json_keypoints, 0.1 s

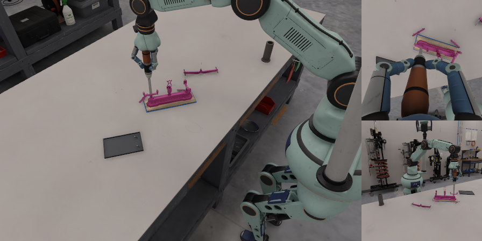R 621 155 213, 3 0 -100, -77 -64 -2, 22, tips 0 -25 144, 14 7 142, -14 7 142. Base. Camera -13 787 836, 42 -55 -73, -80 -60 -1
{"arm": {"points": [617.9, 154.7, 332.8, 637.5, 168.3, 213.4, 605.5, 141.6, 212.4], "thumb": [0.0, -25.1, 144.2], "index": [14.0, 7.1, 142.1], "middle": [-14.1, 7.2, 141.8]}, "base": [0.0, 0.0, 0.000]}

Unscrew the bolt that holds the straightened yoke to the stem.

{"arm": {"points": [618.3, 154.8, 333.9, 632.2, 163.7, 214.3, 611.4, 146.3, 213.7], "thumb": [0.0, 2.9, 128.3], "index": [-5.1, -9.8, 126.1], "middle": [6.0, -10.7, 124.9]}}
